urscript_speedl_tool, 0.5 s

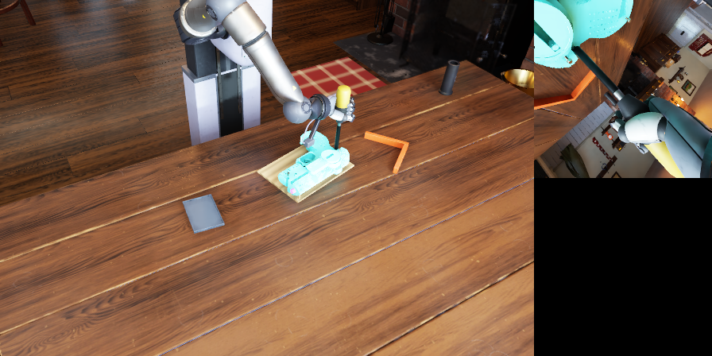R 250 715 1058, 97 22 -7, 3 16 99, 0, tips 31 50 88, 16 28 67, 5 27 66, -7 23 62. Base. Camera 884, 1 67 74, 100 -1 0

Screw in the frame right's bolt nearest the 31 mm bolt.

speedl(in_tool([0.001, 0.000, -0.001, 0.00, 0.00, 0.00]), a=5)
rq_move(255)
set_thumb([0.000, 0.000, 0.000])
set_index([0.000, 0.000, 0.000])
set_middle([0.000, 0.000, 0.000])
set_ring([0.000, 0.000, 0.000])
set_base([0.000, 0.000, 0.000])
